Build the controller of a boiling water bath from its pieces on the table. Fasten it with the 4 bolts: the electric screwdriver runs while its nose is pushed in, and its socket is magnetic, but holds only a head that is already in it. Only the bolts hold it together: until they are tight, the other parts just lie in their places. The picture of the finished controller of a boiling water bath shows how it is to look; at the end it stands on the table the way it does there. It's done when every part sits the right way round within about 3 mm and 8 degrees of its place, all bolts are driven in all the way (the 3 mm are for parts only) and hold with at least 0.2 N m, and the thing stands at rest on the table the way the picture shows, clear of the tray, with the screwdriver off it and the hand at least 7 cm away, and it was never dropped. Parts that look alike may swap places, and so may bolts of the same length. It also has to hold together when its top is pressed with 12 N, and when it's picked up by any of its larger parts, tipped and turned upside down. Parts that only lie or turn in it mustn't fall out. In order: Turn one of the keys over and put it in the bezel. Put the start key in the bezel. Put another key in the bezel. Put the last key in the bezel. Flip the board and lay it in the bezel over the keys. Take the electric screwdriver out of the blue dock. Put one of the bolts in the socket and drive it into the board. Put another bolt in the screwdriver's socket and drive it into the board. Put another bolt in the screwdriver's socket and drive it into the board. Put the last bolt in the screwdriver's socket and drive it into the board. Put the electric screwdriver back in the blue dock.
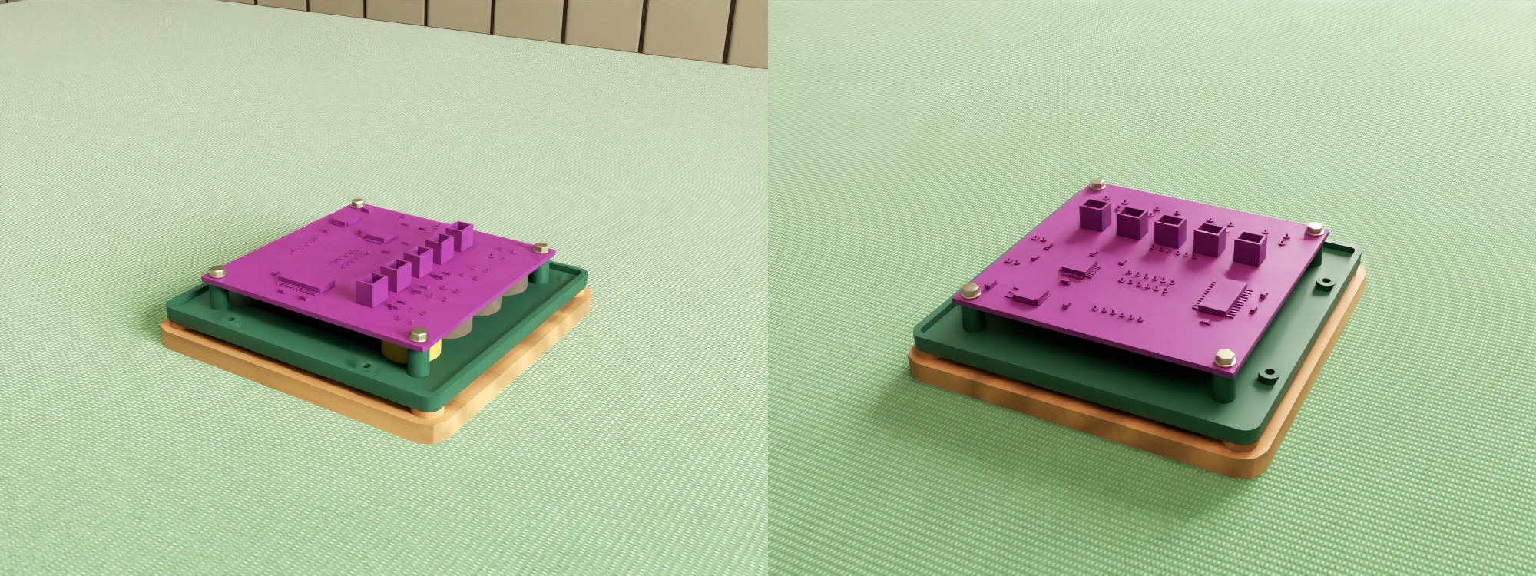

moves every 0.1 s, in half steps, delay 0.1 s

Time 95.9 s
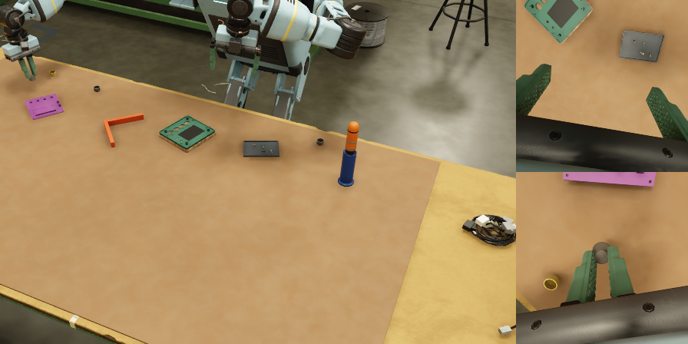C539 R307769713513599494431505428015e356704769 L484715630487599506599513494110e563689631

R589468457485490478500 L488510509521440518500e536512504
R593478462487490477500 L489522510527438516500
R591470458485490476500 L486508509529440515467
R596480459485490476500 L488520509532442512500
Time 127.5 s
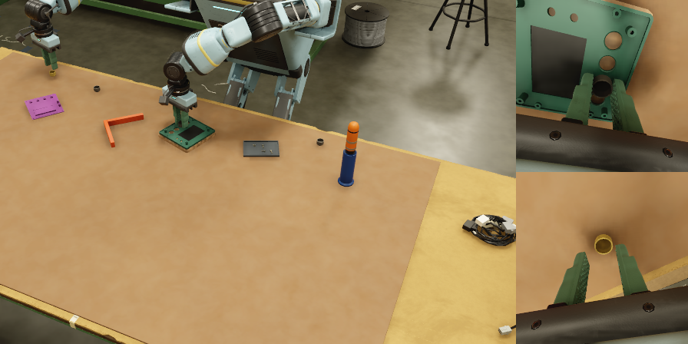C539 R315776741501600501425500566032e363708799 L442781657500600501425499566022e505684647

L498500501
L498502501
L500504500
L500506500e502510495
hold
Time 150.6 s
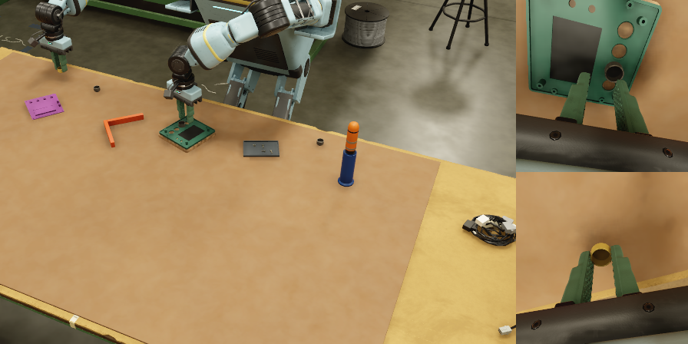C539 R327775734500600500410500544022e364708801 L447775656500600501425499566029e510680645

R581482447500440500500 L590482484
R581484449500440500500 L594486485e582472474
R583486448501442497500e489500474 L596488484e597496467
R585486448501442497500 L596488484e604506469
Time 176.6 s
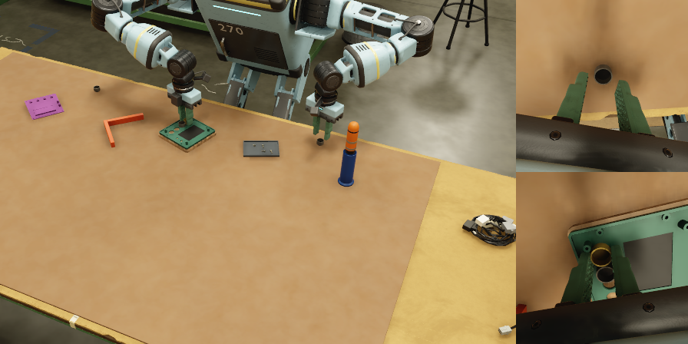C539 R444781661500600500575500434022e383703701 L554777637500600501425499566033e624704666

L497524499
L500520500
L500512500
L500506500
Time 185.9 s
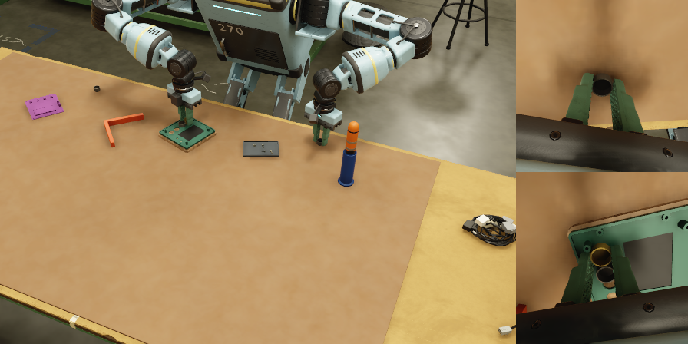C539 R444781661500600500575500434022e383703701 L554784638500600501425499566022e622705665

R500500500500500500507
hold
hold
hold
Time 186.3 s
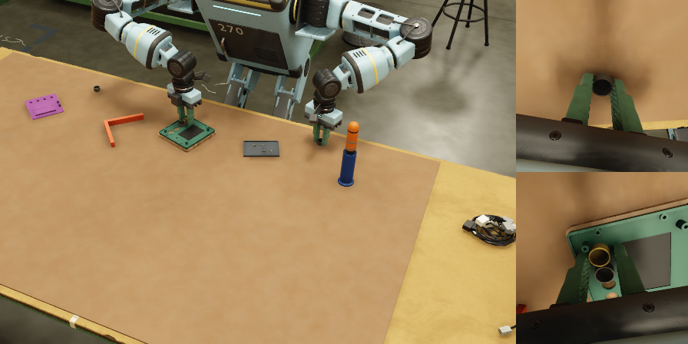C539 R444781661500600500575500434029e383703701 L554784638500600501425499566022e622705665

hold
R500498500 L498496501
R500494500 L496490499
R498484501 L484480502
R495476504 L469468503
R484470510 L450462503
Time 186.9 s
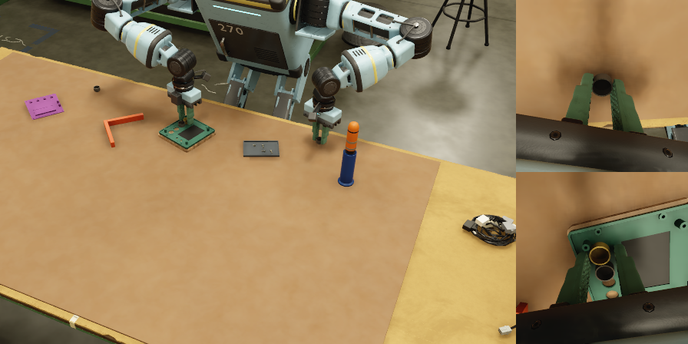C539 R444780661500600500575500434029e383702701 L553781638500600501425499566022e622704664

R469468520 L434464507
R452468532 L422468509
R435472543 L417474511
R424478549501500502504 L413480513
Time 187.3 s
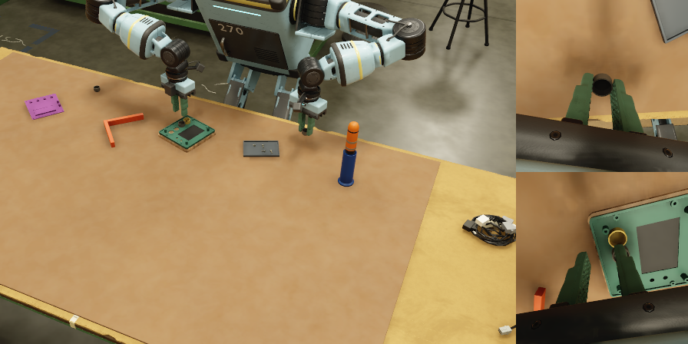C539 R438773665500600500575500434029e377698708 L540774639500600501425500566022e613700653

R420484550e447484581 L411482513
R419488551 L409484512e412482445
R419492551500500500500 L409488512
R420496550 L409494514
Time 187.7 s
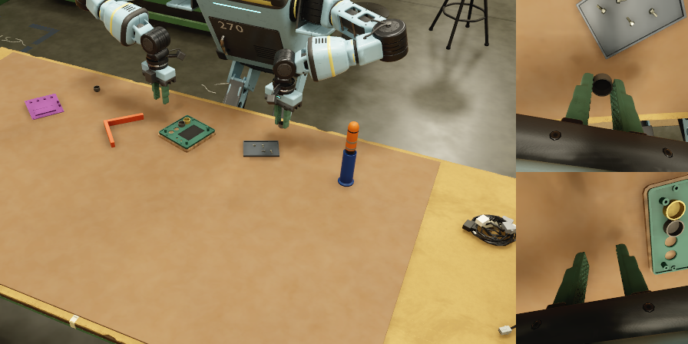C539 R421769676499600499575500434033e365695725 L520769641500600501425500566022e595695640

R422492548 L409490512e404486465
R422494550 L409492512
R420496550500500500503 L409492512
R419498553 L410494511e405494484
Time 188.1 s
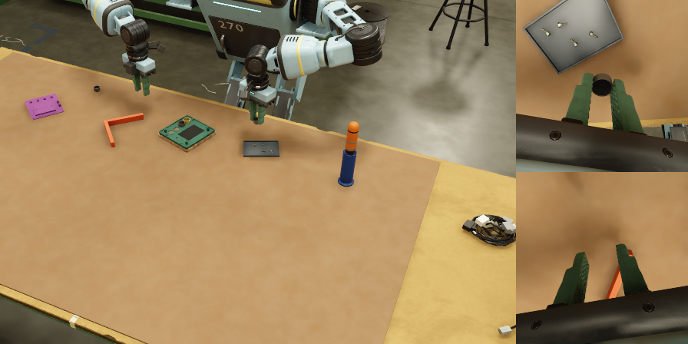C539 R404767687499600499575500434033e358696746 L501768644500600501425500566022e574693632

R419498553501500502497e491516597 L409496512
R421502552 L409496512
R420502550 L404498512
R419510553 L405506513
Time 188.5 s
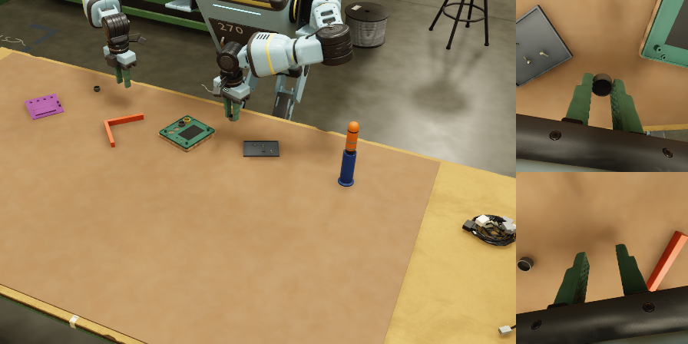C539 R387767698499600499575500434032e355699767 L481766647500600501425500566022e553693630

R420510550 L405508513
R426514548 L407510513
R431520544 L407514513
R443524536 L412516511
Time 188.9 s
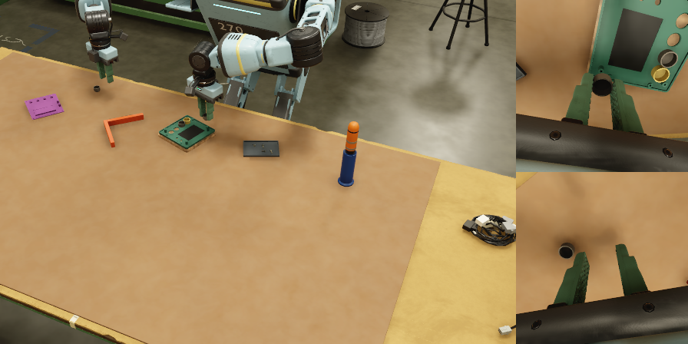C539 R370770709499600500575500434032e358703784 L460768650501600501425500566022e533696632

R457526528 L420522508
R473522518 L434524507
R486516509 L451524505
R494510502 L467520503
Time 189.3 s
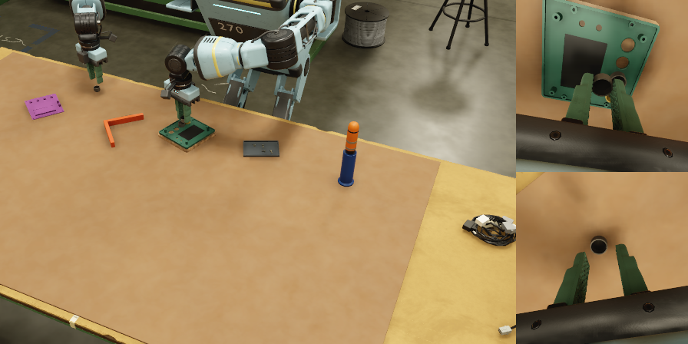C539 R360775715499600500575500434032e360705791 L443773652501600501425499566022e517701638

L482516502
L492508501
L497504499
hold
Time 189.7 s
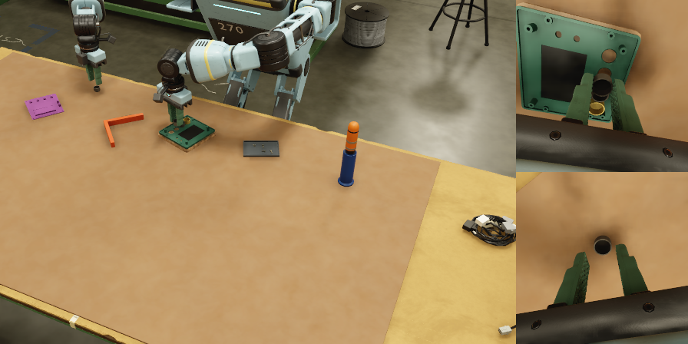C539 R359776716499600500575501434032e360705791 L438776652500600501425499566022e512703640

L500500500
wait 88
L498502501
L496506499
L496508501
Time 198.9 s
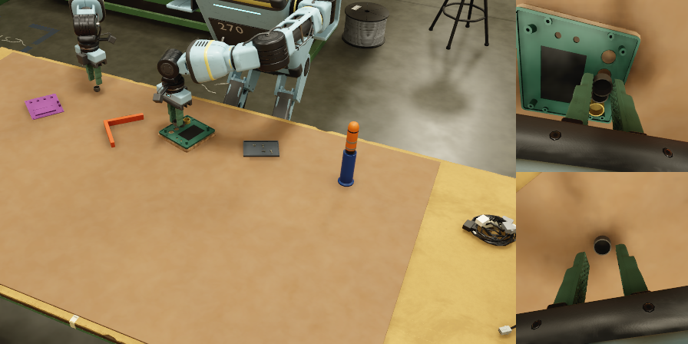C539 R359776716499600500575501434032e360705791 L438776652500600501425499566022e512704640

L497510503
L499510503
L500510500
L502508499
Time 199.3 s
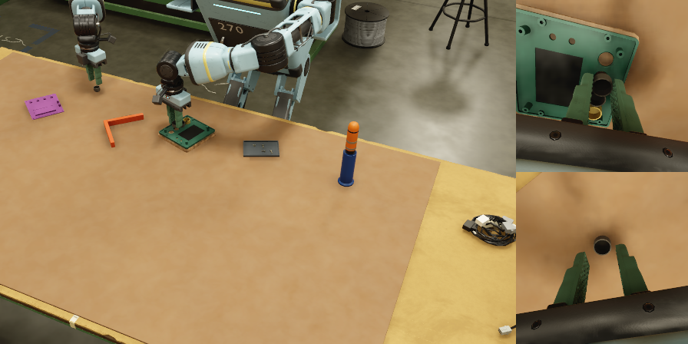C539 R359776716499600500575501434032e360705791 L437778653500600501425499566022e511705641

L503508501
L501506502
L501504502
hold
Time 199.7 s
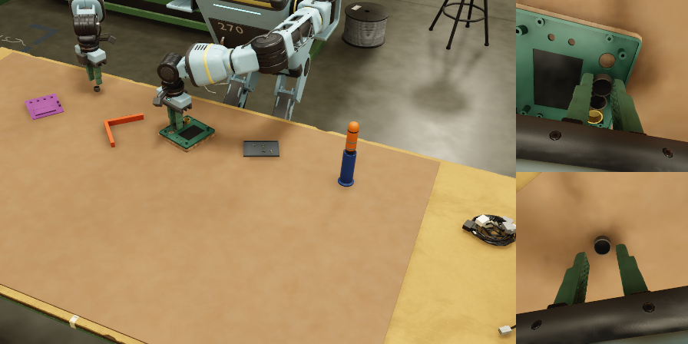C539 R359776716499600500575501434032e360705791 L438780653500600501425499566022e511706641

hold
L498500501
hold
L498500501
hold
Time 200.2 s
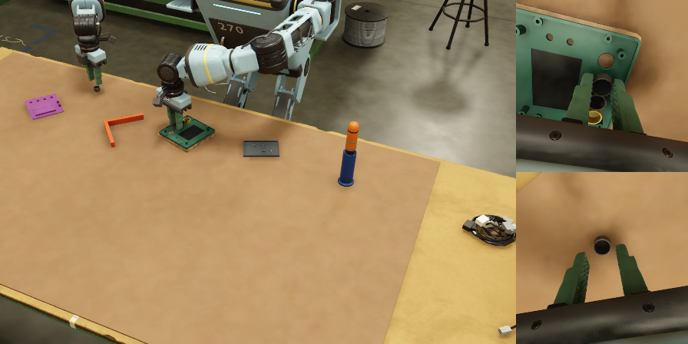C539 R359776716499600500575501434032e360705791 L437780653500600501425499566022e511706641

hold
L502502499
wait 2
L498500501
hold
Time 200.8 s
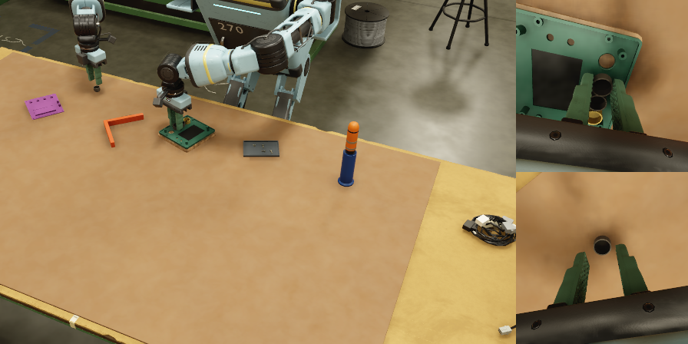C539 R359776716499600500575501434032e360705791 L437780653500600501425499566022e511706641

L498502501
L498506501
hold
L500504500
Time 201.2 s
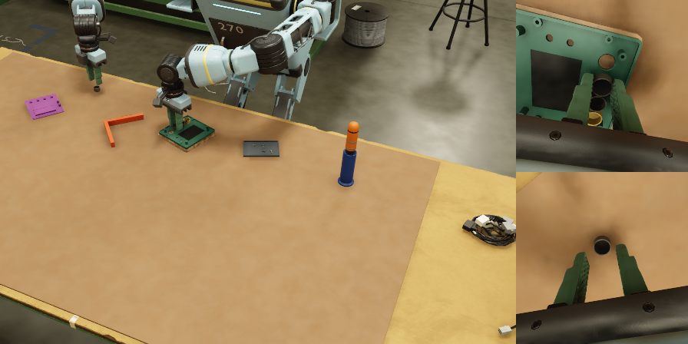C539 R359776716499600500575501434032e360705791 L437781653500600501425499566022e511706641

hold
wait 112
R501504502
R503510501
R503518503
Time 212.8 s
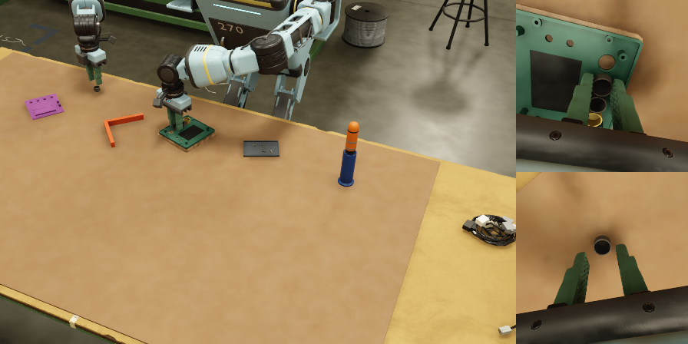C539 R359776716499600500575501434032e360705791 L437781653500600501425499566022e511706641

R503524503
R503526503
R503522501
R500516500
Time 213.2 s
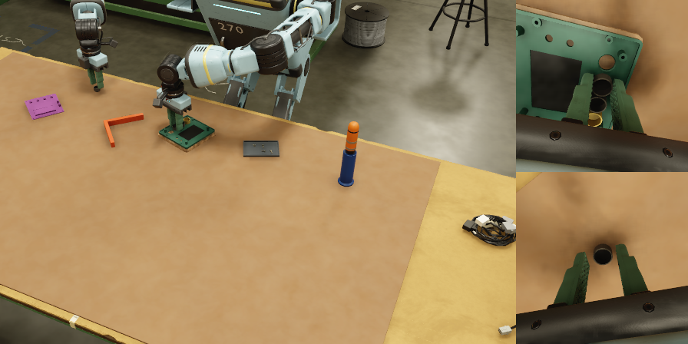C539 R360781716499600500575501434032e360705790 L437781653500600501425499566022e511706641

R500510500
hold
hold
R498500501500500500480
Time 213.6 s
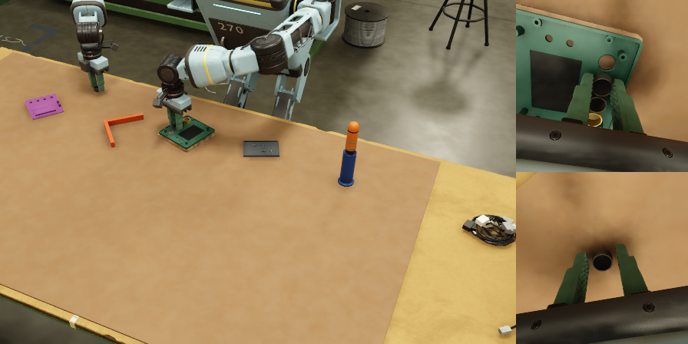C539 R360783716499600500575501434032e359705790 L437781653500600501425499566022e511706641

hold
hold
hold
hold
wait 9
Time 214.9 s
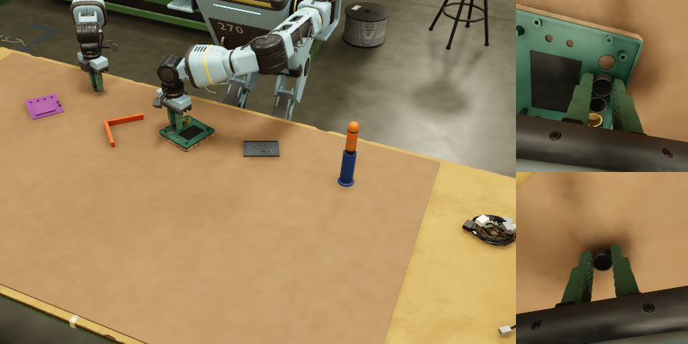C539 R360783716499600500575501434022e359705790 L437781653500600501425499566022e511706641

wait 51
L500502500500500500514
L500502500500500500507
hold
hold
R502498499 L500498500
R505490496 L498494501
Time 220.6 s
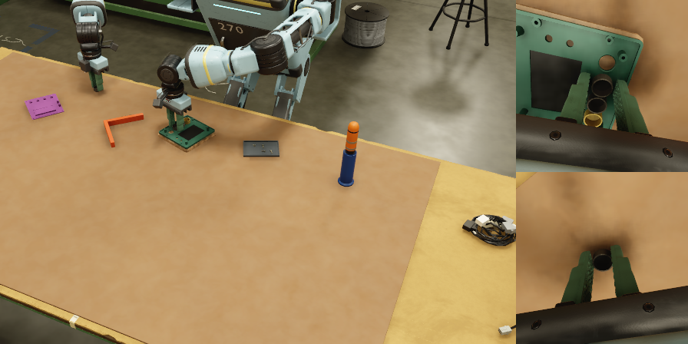C539 R360783716499600500575501434022e359705790 L437781653500600501425499566029e511707641

R511480490 L500486500
R524470478 L503478501
R537464467 L510470498
R551462454 L521466494
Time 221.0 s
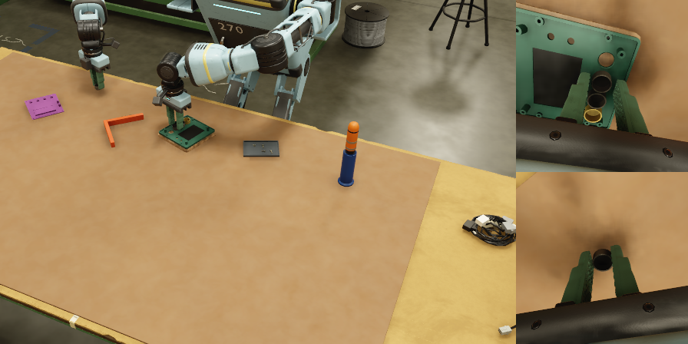C539 R363779714499600500575501434022e359705788 L437779653500600501425499566029e511705641

R560466444 L538466488
R567470437 L558468483
R570474436e489482417 L572472480
R572478433 L582476479
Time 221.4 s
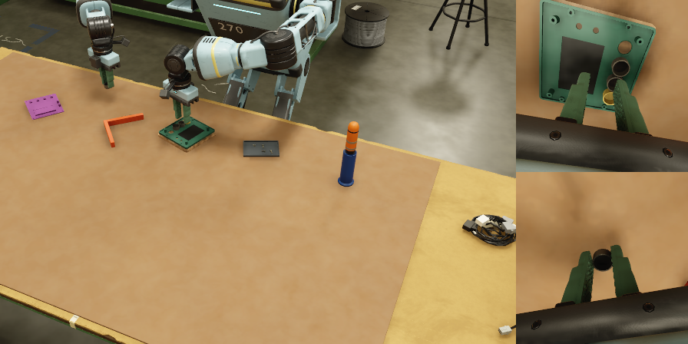C539 R375772703499600500575501434022e356703776 L445771651500600501425499566029e519700636

R572484433 L587478475
R572490435e504488405 L591482475
R572490435 L589482476
R571490438 L588488479
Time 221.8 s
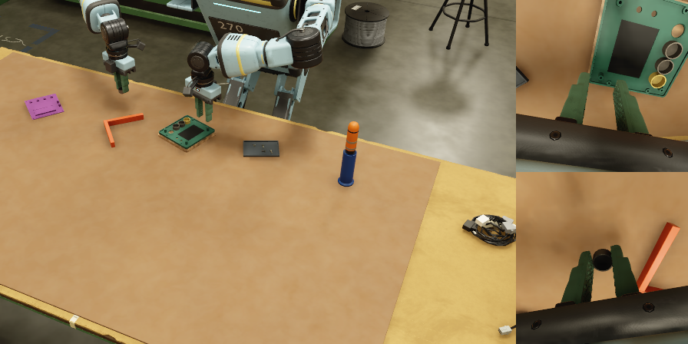C539 R391768688499600500575501434022e356700755 L464766646500600501425499566029e538696631

R570492436e521490407 L589490476e590486495
R570498436 L593492475
R568500437 L595490474499500498500
R570500436 L593488475
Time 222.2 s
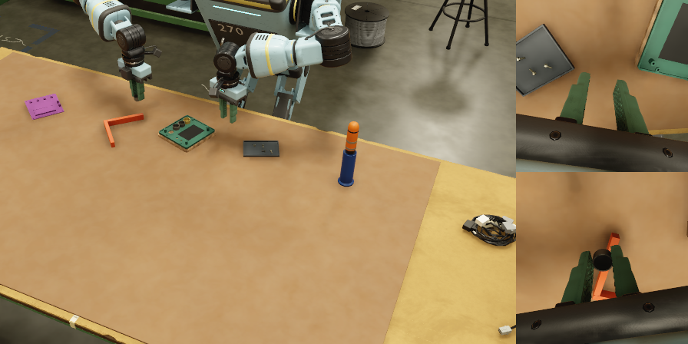C539 R406767675499600500575501434022e361698735 L483764641500600501425499566029e558694630

R570508436 L587490477e589494517
R568512437 L577490478
R565516440 L563490481
R563524445 L551492488
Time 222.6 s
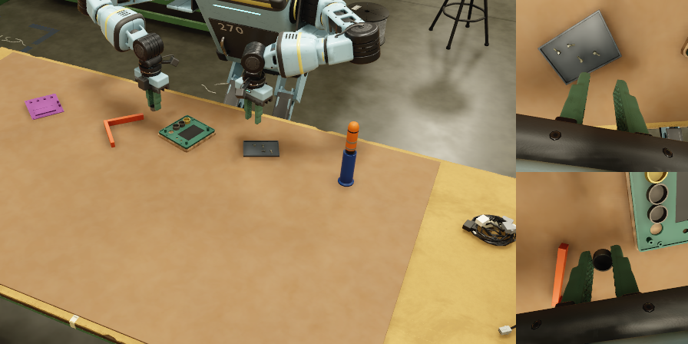C539 R421768661499600500575501434022e370698716 L502761636500600500425500566029e578692633

R552524451 L533492492
R536526464 L519494495
R521524475 L510496498
R510520488
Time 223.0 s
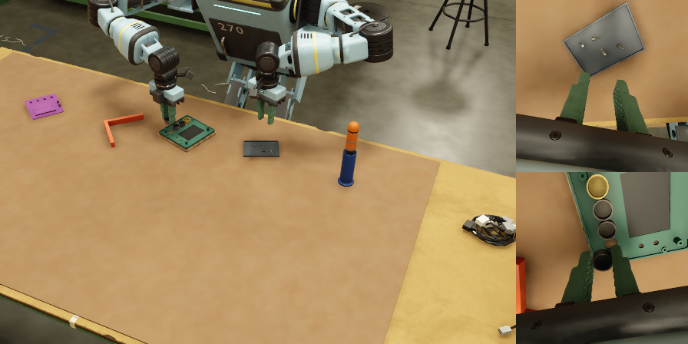C539 R432773651499600500575501434022e380702704 L510760634500600500425500566029e586693636

R505512496 L500500500
R502504499499500498500
hold
hold
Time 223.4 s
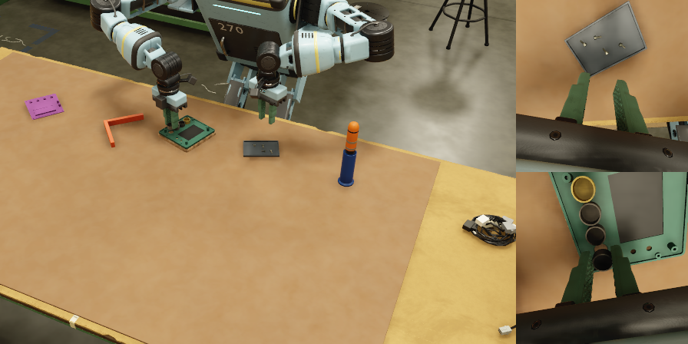C539 R434776649499600500575500434022e382704703 L511760634500600500425500566029e587693636

hold
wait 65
R500502500
R497506499
R497510499
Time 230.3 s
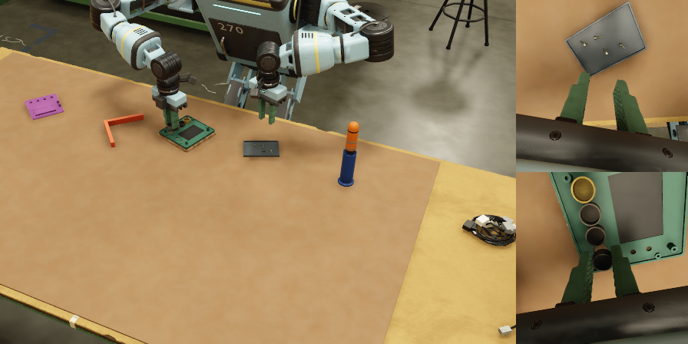C539 R434776649500600500575500434022e382704703 L511760634500600500425500566029e587693636

R497512499e502498499
R498512501
R501508502
R501508504
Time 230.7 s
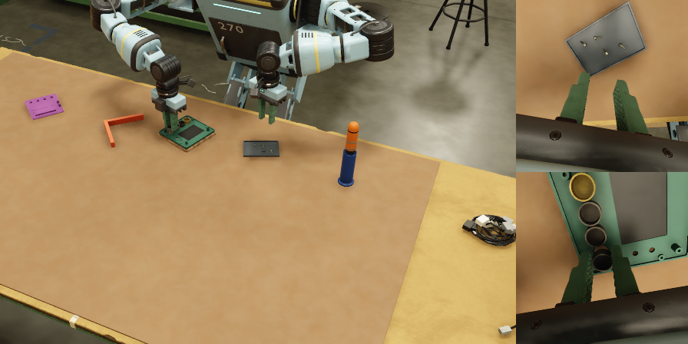C539 R433779649500600500575500434022e382704703 L511760634500600500425500566029e586692636

R501506502
hold
R501502502
R501502502
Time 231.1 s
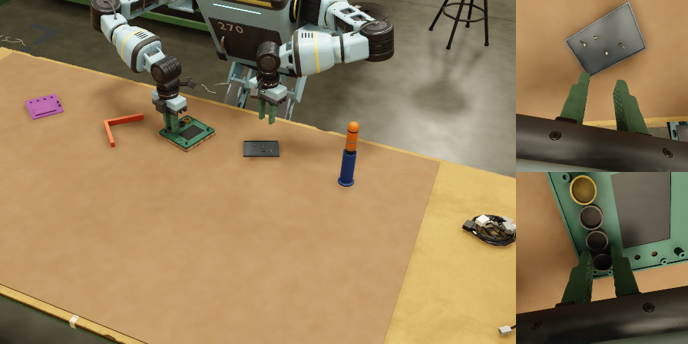C539 R434780649500600500575500434022e382705703 L510760634500600500425500566029e586693636

R499502503
hold
R498500501
hold
R499500498
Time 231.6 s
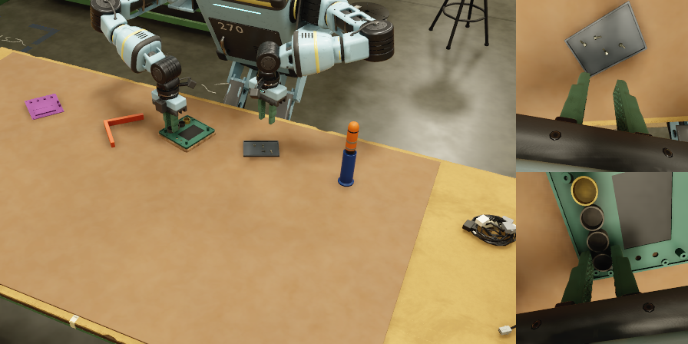C539 R433780650500600500575500434022e382705703 L511760634500600500425500566029e586693636

hold
hold
R500502500
R501502502
hold
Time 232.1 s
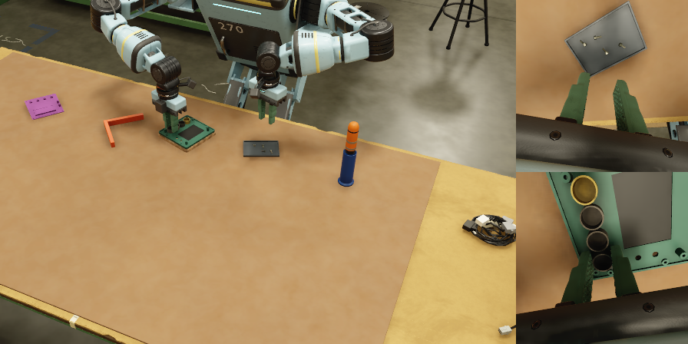C539 R433780650500600500575500434022e382705703 L511760634500600500425500566029e586693636

R498500501
R498502501
R498504501
R500508500
hold
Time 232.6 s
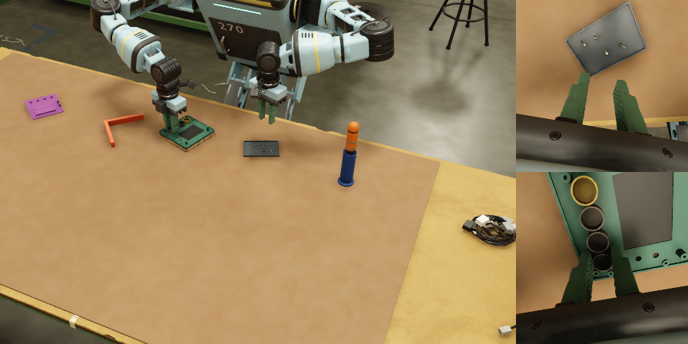C539 R433781650500600500575500434022e382706703 L511760634500600500425500566029e586693636

hold
hold
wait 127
R500504500500500500514
R500504500500500500507
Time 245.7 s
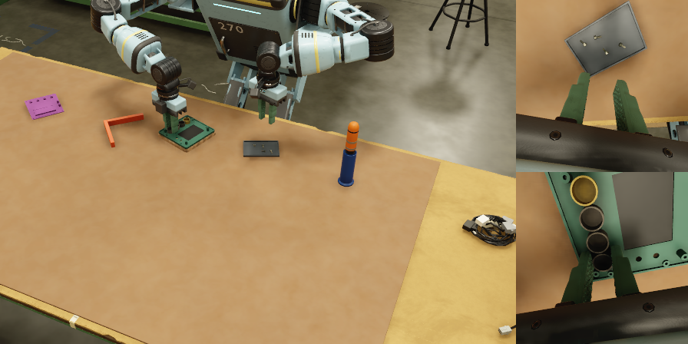C539 R433781650499600500575500434022e382706703 L511760634500600500425500566029e586693636

hold
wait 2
R502498499
R503492501
R498484501
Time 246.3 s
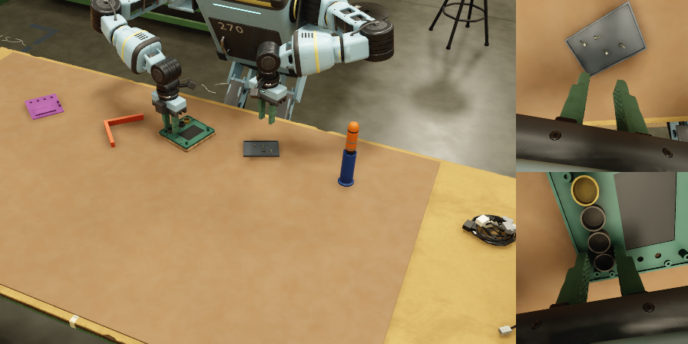C539 R433781650499600500575500434029e382706703 L510760634500600500425500566029e586693636

R492476503
R479470506
R463468509501504502500
R442470515503506501500
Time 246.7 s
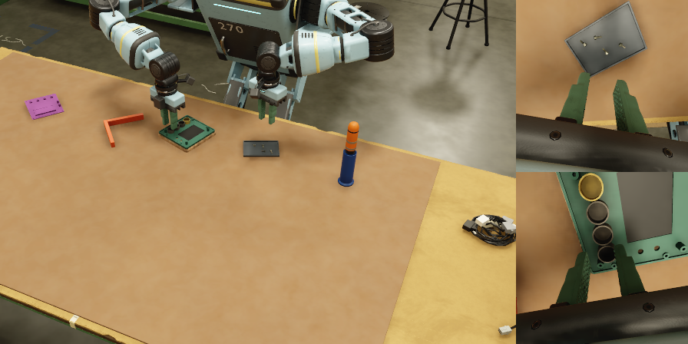C539 R431776650499600499575500434029e380703704 L511760634500600500425500566029e587693636

R423472522504508501518
R411476524504512501500
R407478525505512502532
R403482527503512503500e465482555
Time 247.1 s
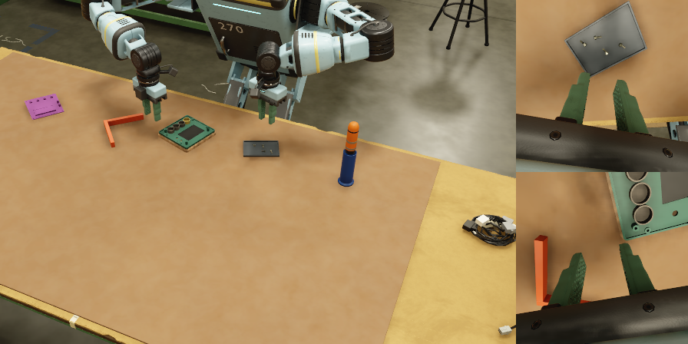C539 R416770655499600502570502429046e372700714 L510760634500600500425500566029e587693636

R403484531503512503505
R404488529505512502500
R403492527506512504500
R405492526504512505500
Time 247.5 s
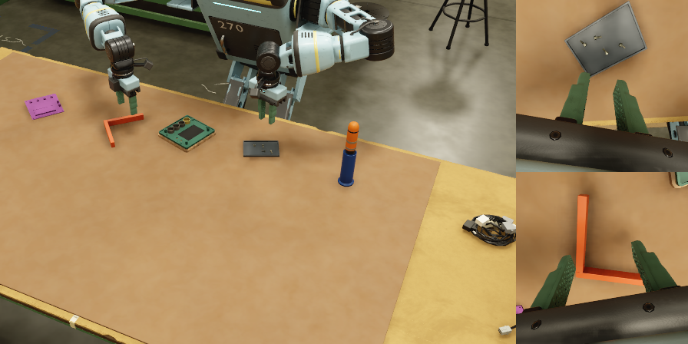C539 R395767661497600505564506423066e364698726 L511760634500600500425500566029e586692636

R408494527503510503500
R410494527505510502500
R410496527503512503500
R409498525504512505500
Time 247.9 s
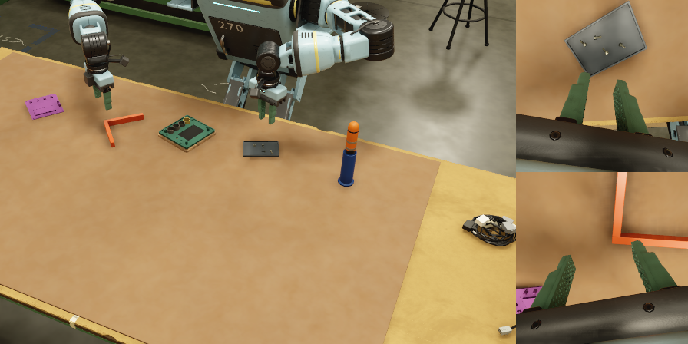C539 R375765666496600509557510418066e360698736 L510760634500600500425500566029e586692636

R408500523504510505500e493496522
R407502525503510503500
R405502530503508503500
R403506531
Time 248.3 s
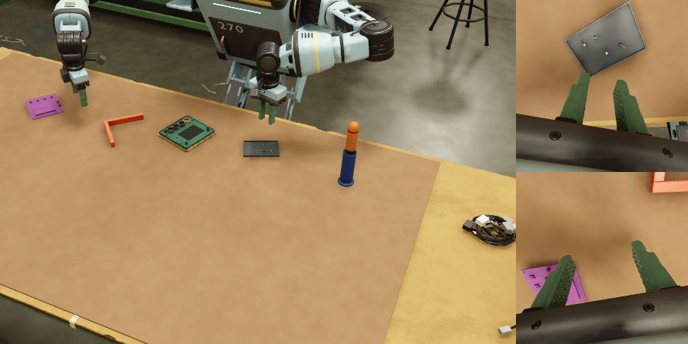C539 R355765672494599511550513414066e358698741 L511760634500600500425500566029e586692636

R404510529501502502500
R408514527
R414516527
R430518523
